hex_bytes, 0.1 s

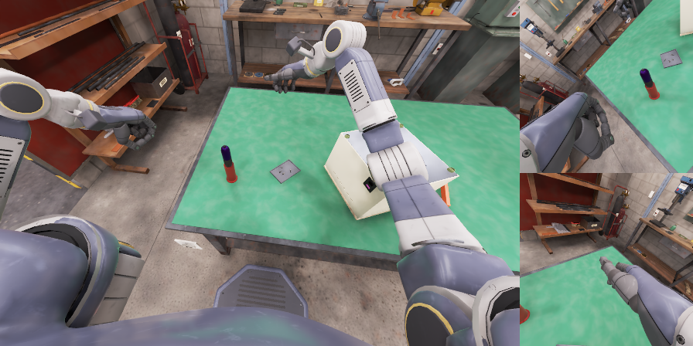R 73 333 544, -28 96 -7, -35 -3 94, 0, tips 65 95 80, 23 80 105, 5 84 111, -13 78 106, -32 68 91. L -315 348 344, 0 100 0, -39 0 -92, 0, tips 18 -41 101, 20 -53 102, 7 -44 71, -10 -40 63, -21 -39 56. Base. Camera 1381, 0 82 58, 100 0 0

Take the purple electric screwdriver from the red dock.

8B67EF82E7DB8DE815FFF800800800800800800800800800800800800800800800800800800800800800FFF7F285F8387F07AA8318008008228008018167FF7FE811800800800
